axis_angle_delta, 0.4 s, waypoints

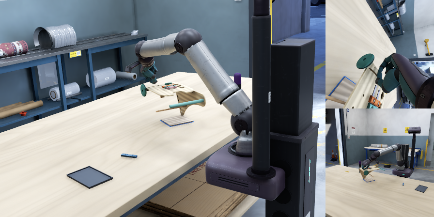R 668 -245 179, -23 -44 -87, 89 -46 0, 0, tips 18 39 106, 19 51 108, 6 45 63, -10 43 56, -22 42 51. Base. Camera -556 1250 622, 60 -75 -28, -79 -60 -6

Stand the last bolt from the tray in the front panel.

position: 0.0 0.0 -0.3; rotation: -0.97 -0.19 -0.12 0.2; thumb: 0.2 1.5 -0.9; index: 0.3 -1.5 -1.1; middle: 0.0 0.0 0.0; ring: 0.0 0.0 0.0; little: 0.0 0.0 0.0
base: 0.0 0.0 0.0
